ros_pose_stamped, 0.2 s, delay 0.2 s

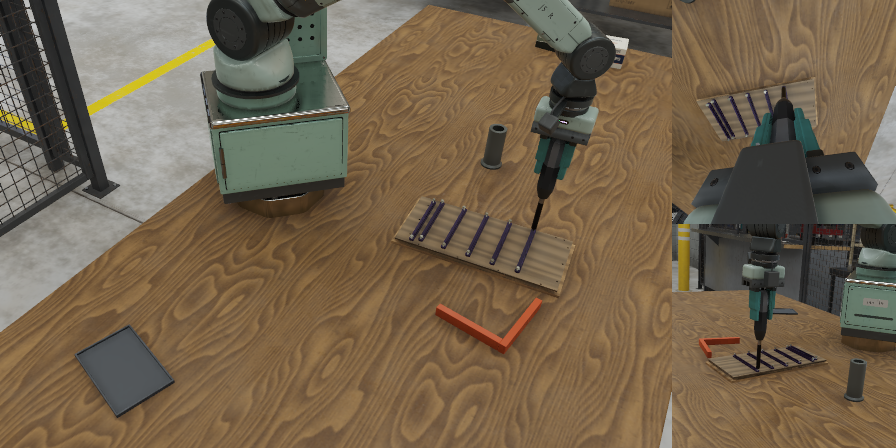R 271 457 168, 0 0 -100, 66 76 0, 30. Camera 1068 -148 809, -74 19 -65, 24 97 1
pose: {position: {x: 0.2707, y: 0.4570, z: 0.1681}, orientation: {x: 0.350, y: 0.937, z: -0.001, w: 0.003}}
gripper: {position: 0.0299}

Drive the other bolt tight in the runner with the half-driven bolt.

pose: {position: {x: 0.2708, y: 0.4570, z: 0.1634}, orientation: {x: 0.350, y: 0.937, z: -0.001, w: 0.002}}
gripper: {position: 0.0000}
